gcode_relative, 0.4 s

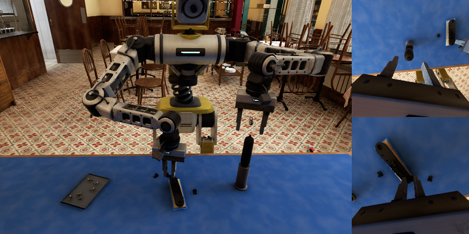R 400 -88 56, 0 0 -100, -22 -98 0, 17. L 409 172 245, 0 0 -100, -34 -94 0, 62. Base. Camera 1024 -98 588, -90 4 -44, 4 100 2

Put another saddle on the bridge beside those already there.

T1 G91 G1 X-1.6 Y18.2 Z-11.1 A0.1 B-0.2 C17.8 S14.1
